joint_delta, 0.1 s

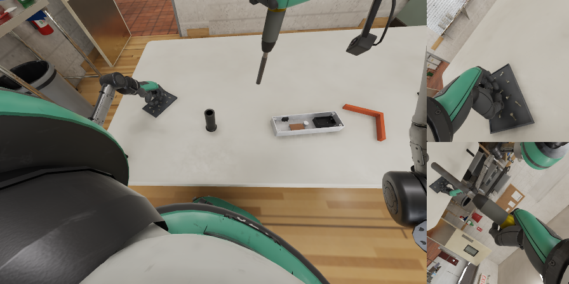R joints 60 12 -31 104 94 -65 -120, 477 124 422, 56 82 -8, -83 56 -10, 0, tips 35 61 104, 20 35 71, 5 35 71, -9 30 66, -21 29 64. L joints -2 39 27 94 55 -64 -25, 453 512 7, 3 0 -100, -100 7 -3, 2, tips 17 -34 106, 18 -59 108, 6 -43 74, -10 -40 66, -21 -39 60. Torso joints 230. Base. Head 26 54. Camera 124 32 502, 41 25 -88, 43 -90 -6

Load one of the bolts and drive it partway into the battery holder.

R503500499499500498504500t499502499i501509486m498508485r498511488l500510482 L497494499499494510500501t500500500i500499500m500500500r500500500l500500500 B500500500
